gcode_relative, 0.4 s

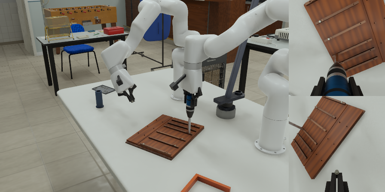R 461 -208 133, -18 60 -78, 82 -35 -45, 2. L 306 81 193, 1 -1 -100, 0 -100 1, 37. Camera 1018 978 688, -44 -81 -39, -88 48 -3

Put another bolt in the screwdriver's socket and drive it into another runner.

T1 G91 G1 X7.4 Y59.9 Z-17.1 A6.9 B-14.7 C18.7 S0.0
T2 G91 G1 X0.0 Y0.0 Z0.0 A0.0 B0.0 C0.0 S27.5
